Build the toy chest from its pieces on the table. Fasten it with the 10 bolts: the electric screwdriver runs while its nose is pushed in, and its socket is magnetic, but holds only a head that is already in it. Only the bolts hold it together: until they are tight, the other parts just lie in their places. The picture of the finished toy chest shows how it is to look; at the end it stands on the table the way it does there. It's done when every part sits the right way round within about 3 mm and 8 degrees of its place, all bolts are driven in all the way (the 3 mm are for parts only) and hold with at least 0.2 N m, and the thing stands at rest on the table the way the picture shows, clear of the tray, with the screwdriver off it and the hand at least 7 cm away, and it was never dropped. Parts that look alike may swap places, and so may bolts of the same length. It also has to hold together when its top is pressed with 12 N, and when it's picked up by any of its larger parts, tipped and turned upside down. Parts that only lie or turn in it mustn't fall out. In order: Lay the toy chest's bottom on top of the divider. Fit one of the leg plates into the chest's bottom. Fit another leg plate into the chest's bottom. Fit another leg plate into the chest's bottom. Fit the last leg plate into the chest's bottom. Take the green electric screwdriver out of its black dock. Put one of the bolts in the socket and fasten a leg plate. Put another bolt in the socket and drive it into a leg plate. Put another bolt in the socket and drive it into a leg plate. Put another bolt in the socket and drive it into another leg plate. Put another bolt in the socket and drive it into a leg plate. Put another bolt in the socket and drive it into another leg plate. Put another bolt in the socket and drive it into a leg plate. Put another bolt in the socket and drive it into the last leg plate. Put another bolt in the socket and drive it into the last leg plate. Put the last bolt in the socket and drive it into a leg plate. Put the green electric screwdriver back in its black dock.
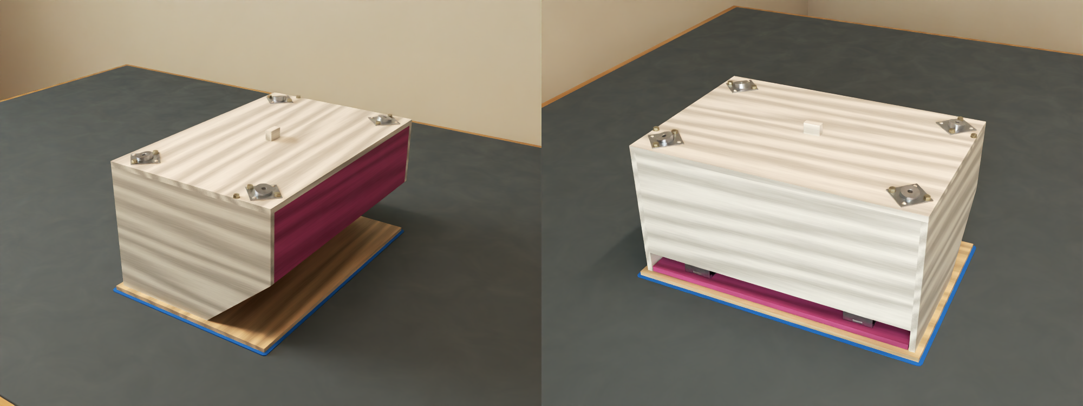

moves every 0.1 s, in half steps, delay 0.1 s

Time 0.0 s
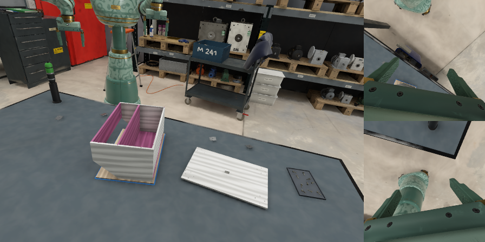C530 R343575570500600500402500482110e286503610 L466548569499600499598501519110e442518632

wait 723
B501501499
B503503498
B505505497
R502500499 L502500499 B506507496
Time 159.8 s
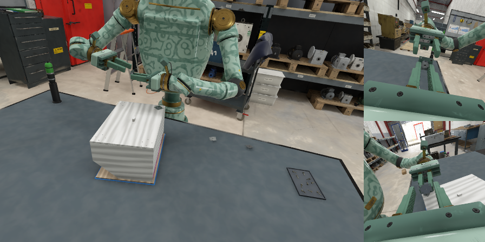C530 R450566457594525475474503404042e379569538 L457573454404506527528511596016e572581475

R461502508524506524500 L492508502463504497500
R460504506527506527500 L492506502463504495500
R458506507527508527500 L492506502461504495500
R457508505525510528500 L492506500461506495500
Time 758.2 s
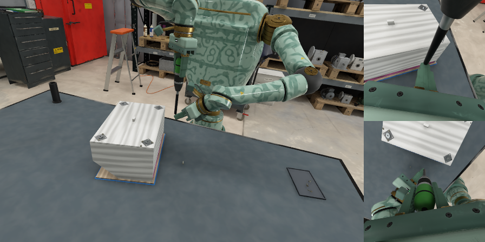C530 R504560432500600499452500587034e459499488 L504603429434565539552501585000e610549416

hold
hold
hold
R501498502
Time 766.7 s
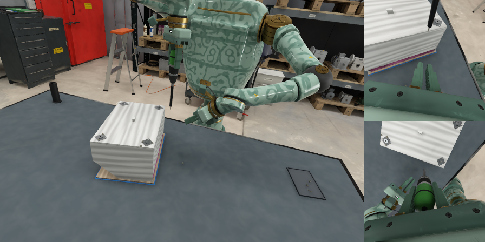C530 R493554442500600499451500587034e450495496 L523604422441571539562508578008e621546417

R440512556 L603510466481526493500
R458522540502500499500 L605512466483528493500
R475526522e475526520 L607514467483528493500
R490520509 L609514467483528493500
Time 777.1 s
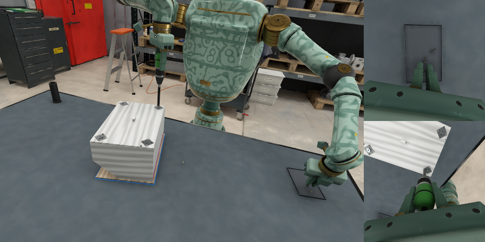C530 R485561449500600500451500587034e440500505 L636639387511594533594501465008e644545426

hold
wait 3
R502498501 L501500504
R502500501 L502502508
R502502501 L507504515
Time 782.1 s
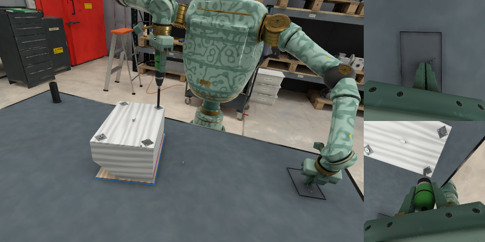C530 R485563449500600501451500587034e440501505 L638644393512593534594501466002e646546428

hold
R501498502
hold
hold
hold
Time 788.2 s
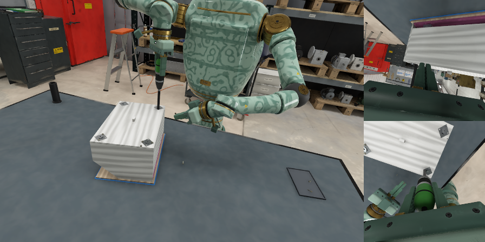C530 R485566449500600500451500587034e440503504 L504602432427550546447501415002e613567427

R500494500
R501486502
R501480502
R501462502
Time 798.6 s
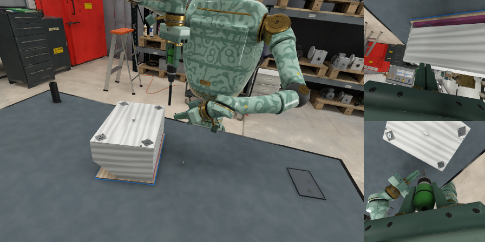C530 R500553433501600500437501577034e456498490 L504602431427550546447501415002e613566427

R512514490498494499500
R503510497
R501506502500500500500
R501504502
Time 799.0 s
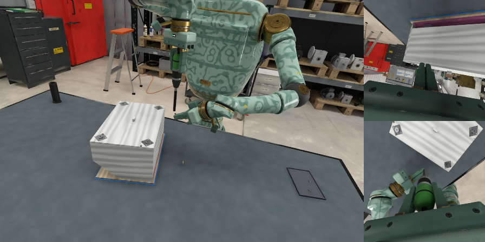C530 R502557431502600499434502575034e457500489 L504602432427550546447501415002e613566427

hold
R501500502
hold
hold
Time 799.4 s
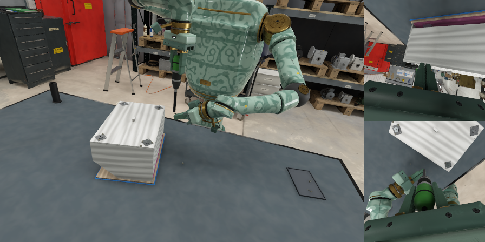C530 R502557431502600499434501575034e457501489 L504602432427550546447501415002e613566427

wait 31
R503498503500498500500
R506498505500496500500
R508500506500494500500
R507500504500494500500
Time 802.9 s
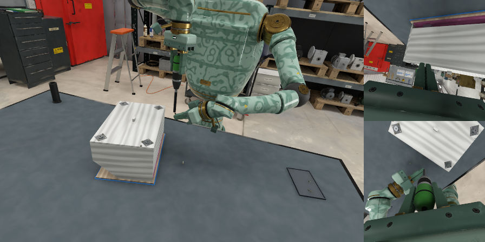C530 R502557432502600500432501574034e457501488 L504602432427550546447501415002e613566427

R505502503
R501504502
R501504502500496500500
R501502502500492500500
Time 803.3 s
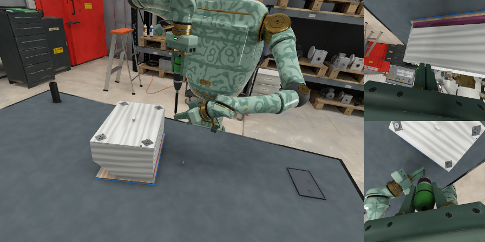C530 R503559432502600500431501572034e457502488 L504602431427550546447501415002e613566427

R501500502500490500500
R501498502500488500500
R501498502500488500500
R501500502500490500500
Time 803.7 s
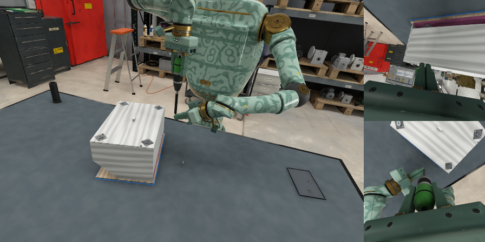C530 R503559432502600500425501566034e457503488 L504602432427550546447501415002e613566427

R501500502500490500500
R500498500500490500500
hold
hold
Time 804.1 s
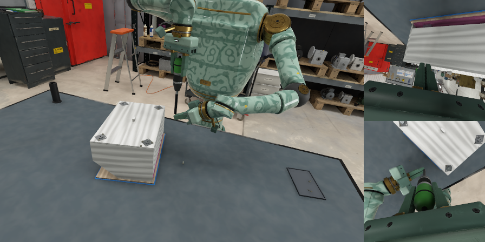C530 R503559432502600500421501561034e457504488 L504602431427550546447501415002e613566427

hold
hold
hold
hold
hold
hold
hold
hold
R501498502
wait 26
L501498502500500500514
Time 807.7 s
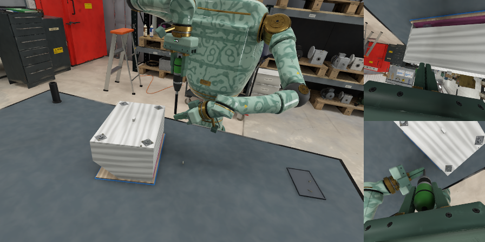C530 R503560432502600500421501561034e457504488 L504602432427550546447501415002e613566427

L501498502500500500507
hold
hold
hold
hold
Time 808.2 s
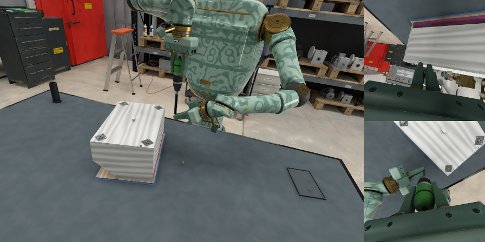C530 R503560432501600500421501561034e457504488 L504602432427550546447501415008e613566427

R501494502 L504500499
R501484502 L511500495
R497474505 L522500489
R489466518 L535500483502500493500
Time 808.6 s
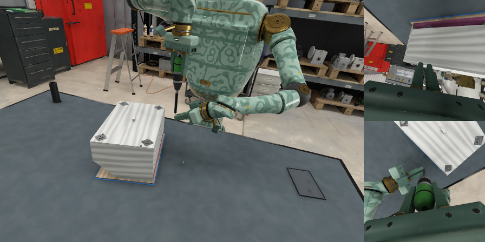C530 R503557432501600500421501561034e457502488 L507602430427550546447501415008e615566427

R474466539 L550504478504498484500
R456474562e446486548 L568504475508496477500
R445486580 L584506474510496470500e543460485
R441500587502500501500 L590508474510496464500
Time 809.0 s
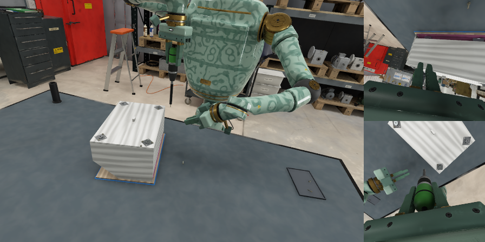C530 R493552446501600499421502561034e446499498 L523604424436561547451515414008e623559425

R445518582 L595514475509494462500
R459524558 L598510472508492464500
R476530539 L599512476508492464500
R491524517 L599514476505492463500
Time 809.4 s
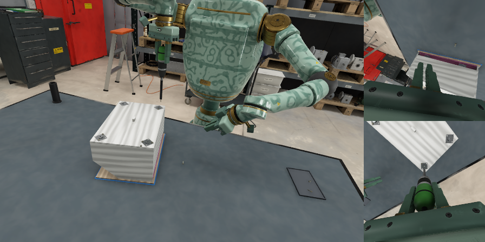C530 R486557457501600500420501561034e436502509 L540606419449572547461530413008e632551423

R499516504 L599516476505492461500
R500510500 L599514476503490461500
L599514476503490463500
R501500502 L600516478502490464500
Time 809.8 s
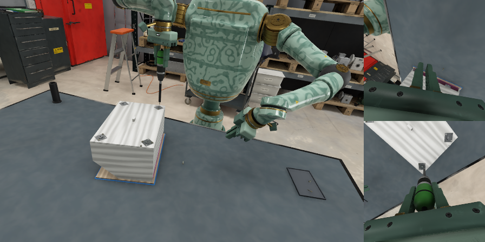C530 R485560457501600501421500561034e436504510 L564609413469583546480542412008e639544423

L600516478499488463500
L599516476499488463500
R500498500 L597516475497488463500
L597518475495486464500
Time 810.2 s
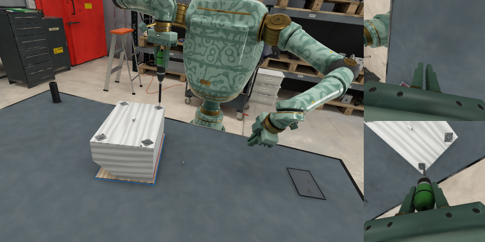C530 R485560457501600501421500561034e436504509 L582613409485589544497544410008e645539425

R501498502 L599520476495486464500
R501498502 L600520478493486464500
L602522477491486465500
L600524478491486465500
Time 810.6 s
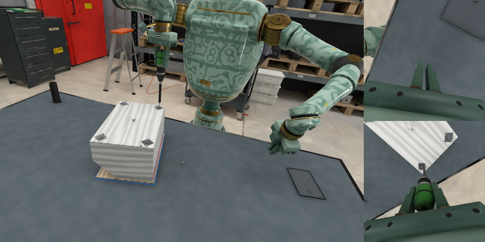C530 R485561457501600501420500561034e436504509 L605618403506592538520536409008e649537427

R501498502 L598526478489486466500
L594528478488486466500
L592532478488486466500
L592538478486488467500
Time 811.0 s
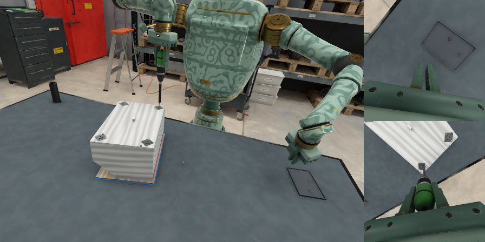C530 R485561457501600501421500561034e436504509 L625625398525591532537522410008e651537428

L586546480484488467500e493512496
L568550481483488472500
L548550485484490476500
L527540494488494483500
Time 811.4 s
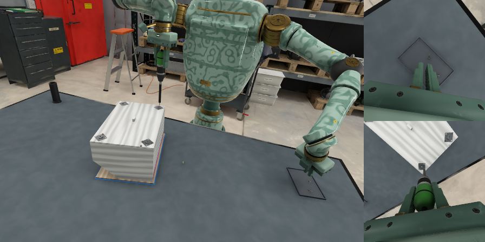C530 R485561457501600501421500561034e436504509 L638634395539588526546506412008e648541428

L510528499493498490500
hold
L500504500
hold
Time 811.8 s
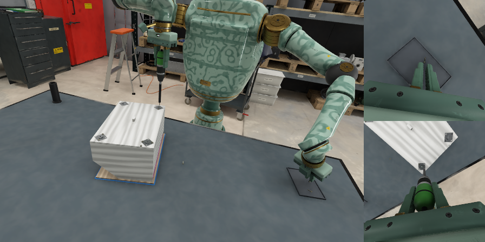C530 R485561457501600501421500561034e436504509 L639638394543587524547501412008e646543427

hold
hold
hold
hold
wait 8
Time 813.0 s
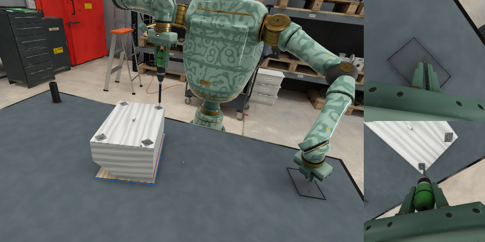C530 R485561457501600501421500561034e436504509 L639638394543587524547501412008e646543427

hold
hold
hold
hold
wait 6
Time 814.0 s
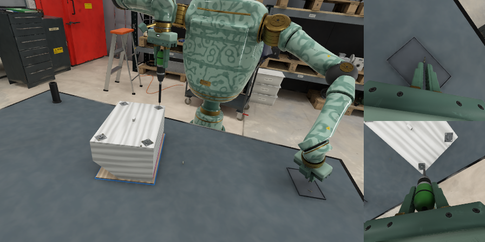C530 R485561457501600501421500561034e436504509 L639638394543587524547501412008e646543427

hold
hold
hold
hold
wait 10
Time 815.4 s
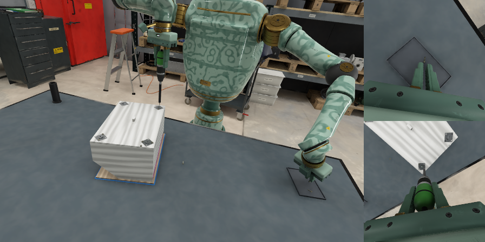C530 R485561457501600501421500561034e436504509 L639638394543587524547501412008e646543427

hold
hold
hold
hold
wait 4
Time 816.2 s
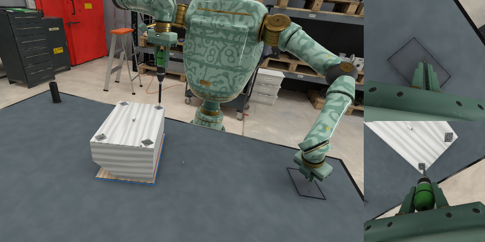C530 R485561457501600501421500561034e436504509 L639638394543587524547501412008e646543427

hold
hold
R500500500 L505500503
R500504500 L510502505
L515506508
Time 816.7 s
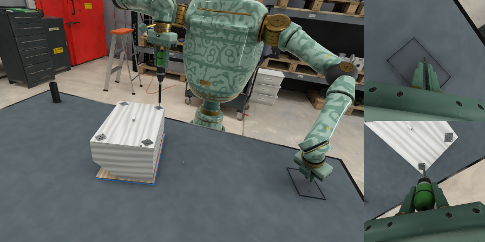C530 R485561457501600501421500561034e436505509 L640638395543587524547501412008e647543428

R501502502 L516506512
L518506511
R501500502 L517506509
R500500500 L515508508
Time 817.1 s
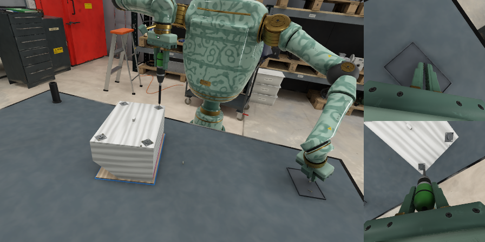C530 R485562457501600501420500561034e436505509 L644640397543587524547501412008e649543429

L513508509
R501500502 L508510506
L505510503
L501510502
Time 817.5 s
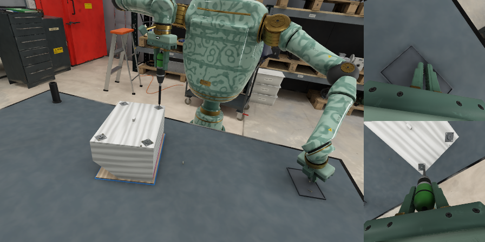C530 R485563457501600501420500561034e436506509 L646642398543587524547501412008e649544429

L501510502
hold
hold
L500500500
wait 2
R500500500 L500500500500500500493
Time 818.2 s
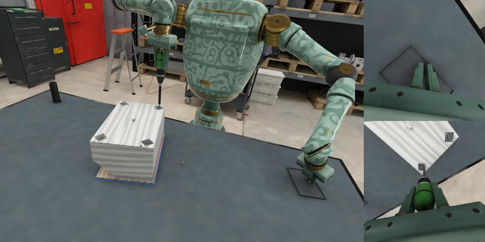C530 R485563457501600501421500561034e436506509 L646643398543587524547501412007e648545429

R500506500
R501510502
R501508502
R501510502
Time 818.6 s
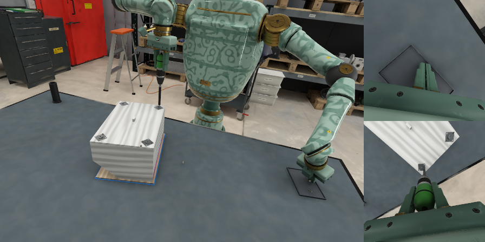C530 R485564457501600500421500561034e435506509 L646643398543587524547501412002e648545429

R500512500
R500512500
hold
hold
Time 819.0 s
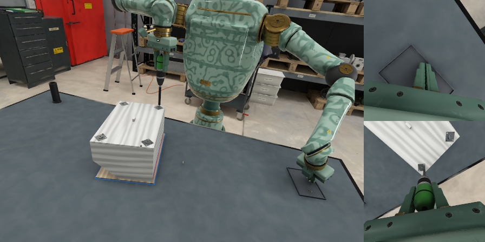C530 R485565457500600501421500561034e436507509 L646643398543587524547501412002e648545429

hold
hold
hold
hold
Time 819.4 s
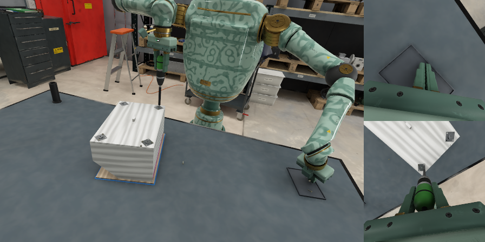C530 R485565457500600501421500561034e436507509 L646643398543587524547501412002e648545429

hold
hold
hold
hold
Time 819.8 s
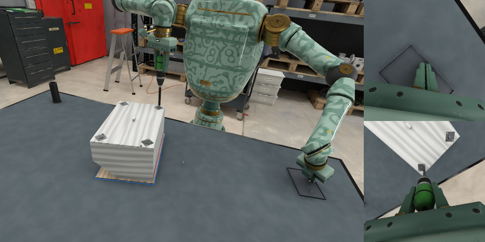C530 R485565457500600501420500561034e436507509 L646643398543587524547501412002e648545429

L500496500
L501488502
L498474501502500501500
L492460502506504506500
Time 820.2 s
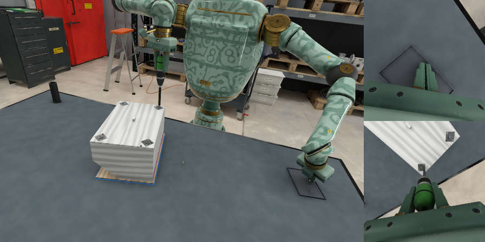C530 R485565457500600501420500561034e436507509 L646642398543587524547501412002e649543429

L480446504512510513500
L459436510516514518500
L435432514520516523500
L420438518522520525500
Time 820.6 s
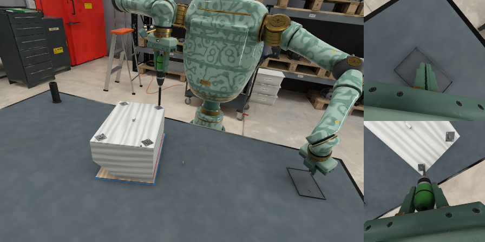C530 R485565457500600501420500561034e436507509 L639630399536589528539513409002e654536430

L408448522521520527500
R500508500 L400456522520520530500
L398462523520520530500
L396466523520520530500
